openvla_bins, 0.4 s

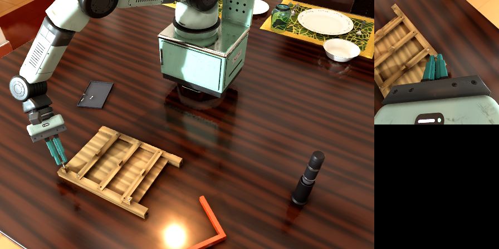R -366 101 946, 35 93 15, -85 38 -37, 6. Camera 813, 0 -70 -71

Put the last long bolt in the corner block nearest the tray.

128 132 132 128 128 128 0
